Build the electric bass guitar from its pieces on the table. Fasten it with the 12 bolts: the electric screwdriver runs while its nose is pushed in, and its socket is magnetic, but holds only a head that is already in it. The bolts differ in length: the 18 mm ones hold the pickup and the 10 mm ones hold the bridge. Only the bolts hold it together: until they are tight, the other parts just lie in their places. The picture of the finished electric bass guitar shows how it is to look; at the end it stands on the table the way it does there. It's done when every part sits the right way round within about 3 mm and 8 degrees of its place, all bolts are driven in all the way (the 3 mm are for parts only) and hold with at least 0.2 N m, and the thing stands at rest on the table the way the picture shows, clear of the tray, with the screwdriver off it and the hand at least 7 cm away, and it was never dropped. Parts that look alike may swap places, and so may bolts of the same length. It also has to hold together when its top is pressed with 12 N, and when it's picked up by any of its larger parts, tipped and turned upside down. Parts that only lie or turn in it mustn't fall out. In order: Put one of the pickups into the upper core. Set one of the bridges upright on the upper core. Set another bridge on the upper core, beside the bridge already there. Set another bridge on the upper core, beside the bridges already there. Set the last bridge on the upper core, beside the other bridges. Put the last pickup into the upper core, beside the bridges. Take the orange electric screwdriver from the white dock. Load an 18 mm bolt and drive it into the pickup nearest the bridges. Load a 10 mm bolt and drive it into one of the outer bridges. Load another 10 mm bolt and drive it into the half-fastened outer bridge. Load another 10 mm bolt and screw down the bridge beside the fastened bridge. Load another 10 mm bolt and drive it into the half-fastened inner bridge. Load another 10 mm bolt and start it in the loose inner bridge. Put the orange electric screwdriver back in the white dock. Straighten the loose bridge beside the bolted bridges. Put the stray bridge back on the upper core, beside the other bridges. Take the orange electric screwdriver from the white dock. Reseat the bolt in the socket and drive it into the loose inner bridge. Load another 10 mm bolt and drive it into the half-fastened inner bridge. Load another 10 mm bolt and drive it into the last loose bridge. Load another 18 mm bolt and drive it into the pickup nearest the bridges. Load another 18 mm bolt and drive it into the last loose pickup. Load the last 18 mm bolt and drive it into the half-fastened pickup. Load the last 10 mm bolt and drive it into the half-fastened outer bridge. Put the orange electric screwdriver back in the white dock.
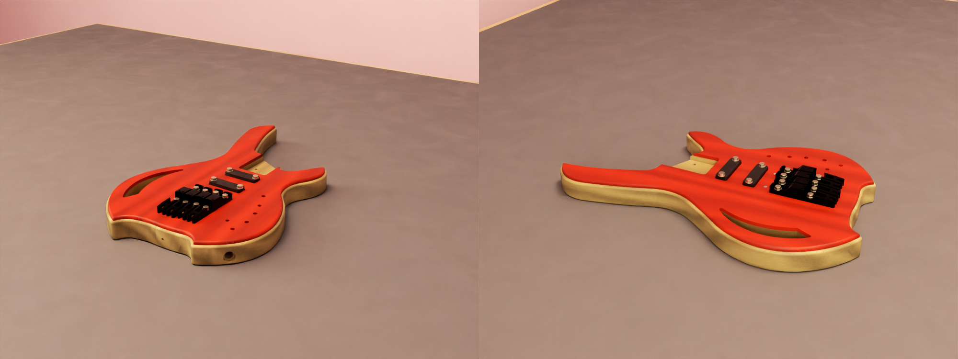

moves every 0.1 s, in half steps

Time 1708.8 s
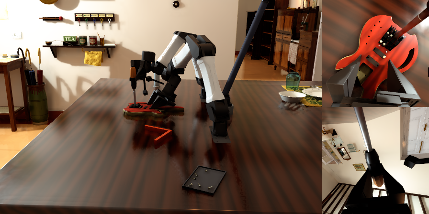C517 R466589647467492406594498467027 L490626642455588487473501596072

hold
hold
hold
hold
hold
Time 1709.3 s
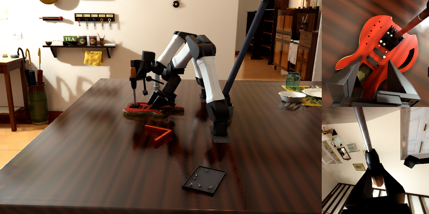C517 R466589647467492406594499467027 L490626642455588487473501596072

hold
hold
hold
hold
hold
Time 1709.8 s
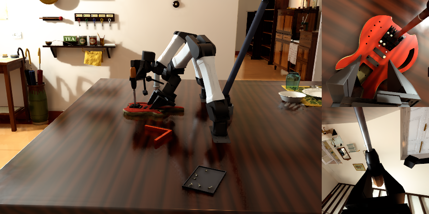C517 R466589647467492406594498467027 L490626642455588487473501596072

hold
hold
hold
hold
hold
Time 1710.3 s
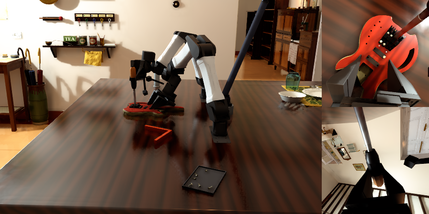C517 R466589647467492406594498467027 L490626642455588487473501596072

hold
hold
hold
hold
hold
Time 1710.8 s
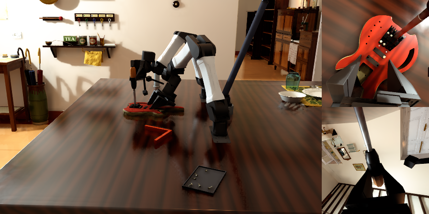C517 R466589647467492406594498467027 L490626642455588487473501596072

hold
hold
hold
hold
hold
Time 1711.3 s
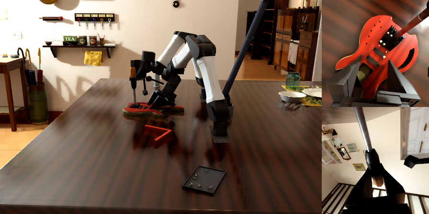C517 R466589647467492406594498467027 L490626642455588487473501596072

hold
hold
hold
hold
hold
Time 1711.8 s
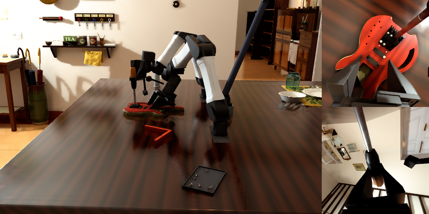C517 R466589647467492406594498467027 L490626642455588487473501596072

hold
hold
hold
hold
hold
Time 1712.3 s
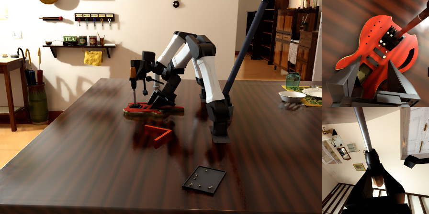C517 R466589647467492406594498467027 L490626642455588487473501596072

hold
hold
hold
hold
hold
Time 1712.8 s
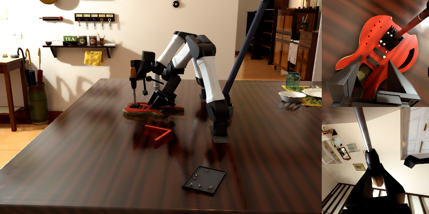C517 R466589647467492406594498467027 L490626642455588487473501596072

hold
hold
hold
hold
hold
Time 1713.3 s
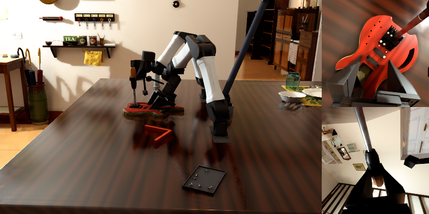C517 R466589647467492406594498467027 L490626642455588487473501596072

hold
hold
hold
hold
hold
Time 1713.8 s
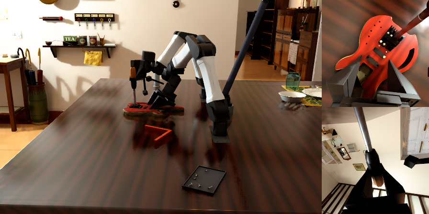C517 R466589647467492406594498467027 L490626642455588487473501596072

hold
hold
hold
hold
hold
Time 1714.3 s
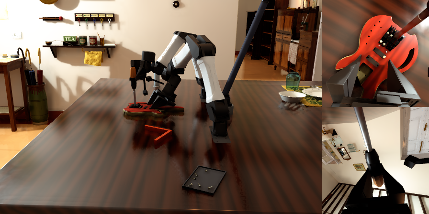C517 R466589647467492406594498467027 L490626642455588487473501596072

hold
hold
hold
hold
hold
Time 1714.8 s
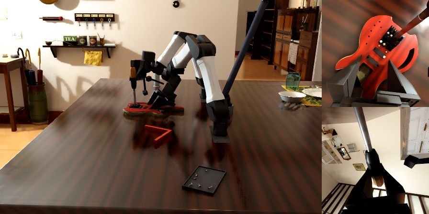C517 R466589647467492406594498467027 L490626642455588487473501596072

hold
hold
hold
hold
hold
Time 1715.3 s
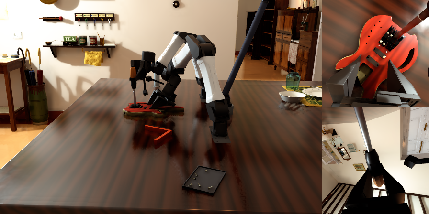C517 R466589647467492406594498467027 L490626642455588487473501596072

hold
hold
hold
hold
hold
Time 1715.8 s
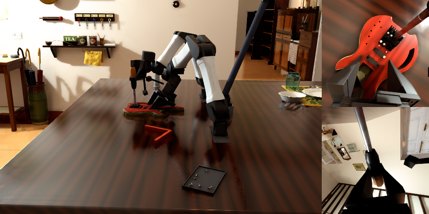C517 R466589647467492406594498467027 L490626642455588487473501596072

hold
hold
hold
hold
hold
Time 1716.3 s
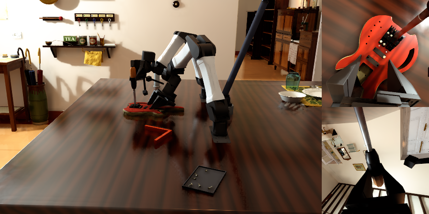C517 R466589647467492406594498467027 L490626642455588487473501596072

hold
hold
hold
hold
hold
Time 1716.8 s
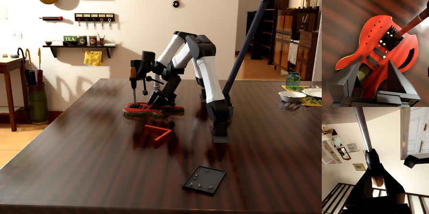C517 R466589647467492406594498467027 L490626642455588487473501596072

hold
hold
hold
hold
hold
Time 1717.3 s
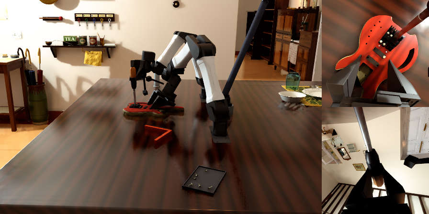C517 R466589647467492406594498467027 L490626642455588487473501596072

hold
hold
hold
hold
hold
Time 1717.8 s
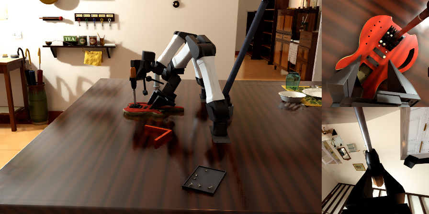C517 R466589647467492406594498467027 L490626642455588487473501596072

hold
hold
hold
hold
hold
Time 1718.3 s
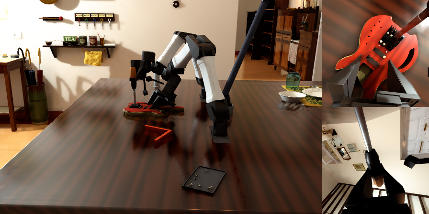C517 R466589647467492406594498467027 L490626642455588487473501596072

hold
hold
hold
hold
hold
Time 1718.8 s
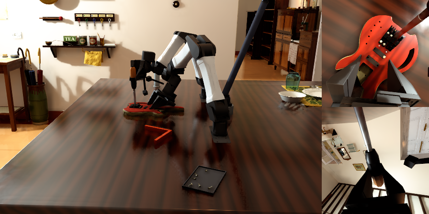C517 R466589647467492406594498467027 L490626642455588487473501596072

hold
hold
hold
hold
hold
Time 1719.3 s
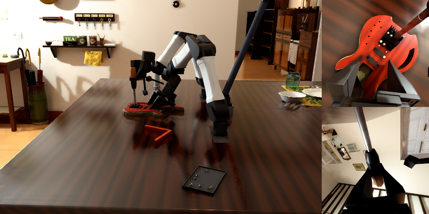C517 R466589647467492406594498467027 L490626642455588487473501596072

hold
hold
hold
hold
hold
